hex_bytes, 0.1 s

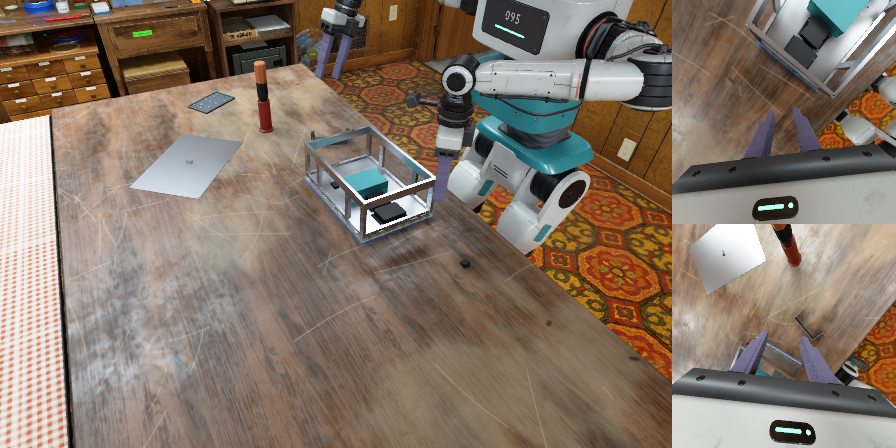R -21 524 1273, -28 95 -13, 65 29 70, 61. L 229 600 823, 0 100 0, 27 0 96, 34. Base. Camera 1522, 0 65 76, 100 0 0

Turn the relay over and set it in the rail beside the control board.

80080080080080080086874177B89E8007FD696C12800800800
